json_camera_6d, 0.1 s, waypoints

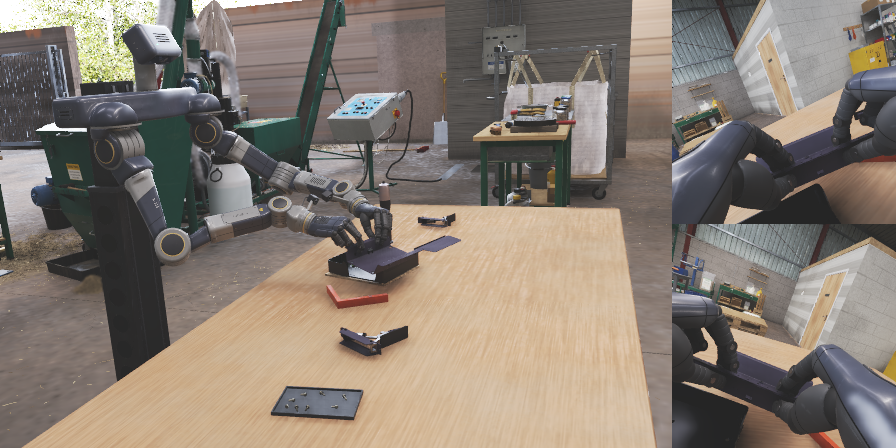R 59 65 1724, 66 74 14, 60 -41 -69, 0, tips 14 42 124, 21 54 126, 7 52 125, -10 43 56, -22 41 51. L 115 49 1784, 14 90 -41, -60 41 69, 0, tips 16 -43 123, 25 -54 126, 8 -52 125, -10 -43 56, -22 -42 51. Base. Camera 580, -6 -97 -23
{"right": {"position": [0.059, 0.065, 1.724], "rotation": [0.453, -0.539, 0.710, 0.597, -0.408, -0.691], "gripper": 0.000, "thumb": [0.014, 0.042, 0.124], "index": [0.021, 0.054, 0.126], "middle": [0.007, 0.052, 0.125], "ring": [-0.010, 0.043, 0.056], "little": [-0.022, 0.041, 0.051]}, "left": {"position": [0.115, 0.049, 1.784], "rotation": [-0.791, -0.149, -0.593, -0.596, 0.406, 0.693], "gripper": 0.000, "thumb": [0.016, -0.043, 0.123], "index": [0.025, -0.054, 0.126], "middle": [0.008, -0.052, 0.125], "ring": [-0.010, -0.043, 0.056], "little": [-0.022, -0.042, 0.051]}, "base": [0.000, 0.000, 0.000]}

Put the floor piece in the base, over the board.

{"right": {"position": [0.058, 0.054, 1.755], "rotation": [0.459, -0.543, 0.703, 0.589, -0.406, -0.699], "gripper": 0.000, "thumb": [0.014, 0.068, 0.111], "index": [0.021, 0.038, 0.119], "middle": [0.004, 0.038, 0.117], "ring": [-0.010, 0.043, 0.056], "little": [-0.021, 0.041, 0.051]}, "left": {"position": [0.113, 0.037, 1.815], "rotation": [-0.795, -0.145, -0.589, -0.588, 0.419, 0.691], "gripper": 0.000, "thumb": [0.012, -0.068, 0.110], "index": [0.021, -0.041, 0.120], "middle": [0.005, -0.038, 0.117], "ring": [-0.010, -0.043, 0.056], "little": [-0.021, -0.041, 0.052]}, "base": [0.000, -0.001, 0.000]}
